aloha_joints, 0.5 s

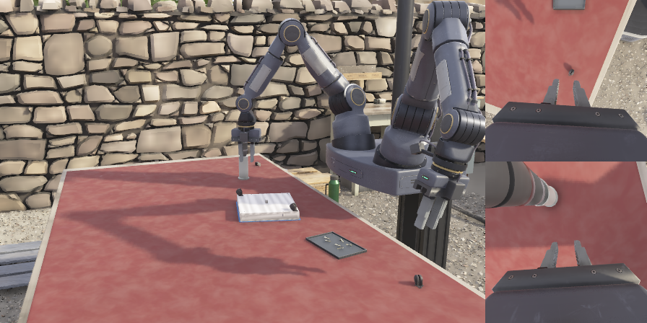R joints -13 41 -43 106 13 34 90, 428 -329 111, 0 0 -100, -86 51 0, 32. L joints 51 24 -17 95 17 47 22, 292 572 152, 21 -13 -97, -97 -17 -19, 28. Torso joints 546. Base. Camera 956 1373 531, -28 -93 -24, -96 29 -2
[0.884, 0.413, -0.293, 1.650, 0.305, 0.828, 0.383, 0.25, -0.233, 0.724, -0.742, 1.859, 0.235, 0.596, 1.576, 0.29, 0.546, 0.000, 0.000, 0.000]

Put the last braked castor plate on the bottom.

[0.756, 0.635, -0.340, 1.659, 0.040, 0.574, 0.290, 0.25, -0.232, 0.723, -0.742, 1.860, 0.235, 0.595, 1.576, 0.29, 0.546, 0.000, 0.000, 0.000]
